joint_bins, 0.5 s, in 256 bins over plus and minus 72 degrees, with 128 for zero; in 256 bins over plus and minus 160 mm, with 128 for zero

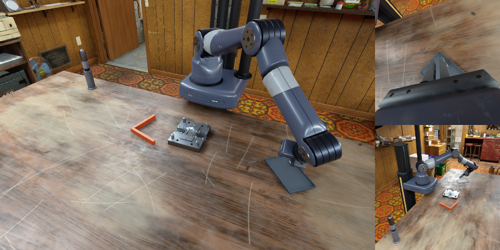R joints -44 77 39 24 100 -144, 366 421 814, -68 -11 -73, -10 99 -6, 12. Torso joints 490. Base. Camera 984 309 1318, -73 -32 -60, -41 91 2

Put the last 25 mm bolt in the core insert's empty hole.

127 142 107 132 139 126 28 128 128 128 128
